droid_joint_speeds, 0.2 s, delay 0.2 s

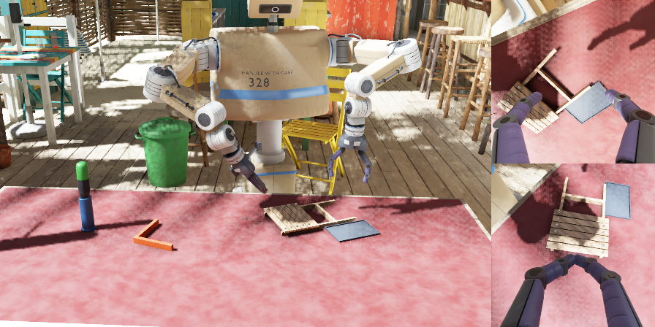R joints 85 32 -106 86 -45 22 131, 400 -114 130, -12 57 -81, 96 28 5, 0, tips 0 -3 145, 0 7 146. L joints 100 23 -114 103 -66 4 49, 373 183 144, -1 -5 -100, 50 86 -5, 95, tips 0 56 146, 0 -55 146. Torso joints 537. Base. Camera 1881 -447 828, -91 17 -37, 18 98 0

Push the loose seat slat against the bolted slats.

[-0.43, -0.48, 0.10, -0.81, 0.27, 0.37, -0.07, 1.00, 0.000, 0.000, 0.000, 0.000, 0.000, 0.000, 0.03, -0.20, -0.11, -0.28, 0.20, 0.19, -1.42, 0.42, 0.000, -0.022, 0.000, 0.000, 0.028, 0.000, 0.000, 0.000, 0.000, 0.00]
